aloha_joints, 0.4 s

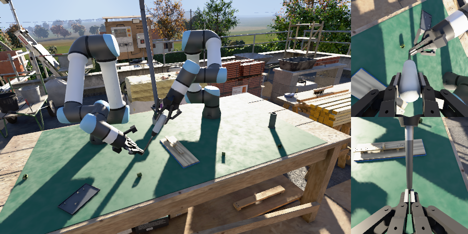R joints -15 4 130 119 48 69, 488 -232 120, -1 69 -72, 100 1 0, 2. L joints 28 13 98 130 60 -1, 487 -99 269, 1 -57 -82, -57 -68 47, 32. Camera 1313 -317 676, -85 29 -43, 35 94 -5
[0.492, 0.227, 1.719, 2.271, 1.042, -0.022, 0.37, -0.270, 0.061, 2.266, 2.078, 0.845, 1.198, 0.02]

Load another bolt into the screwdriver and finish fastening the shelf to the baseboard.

[0.490, 0.228, 1.724, 2.282, 1.036, 0.116, 0.26, -0.270, 0.061, 2.265, 2.073, 0.839, 1.194, 0.00]
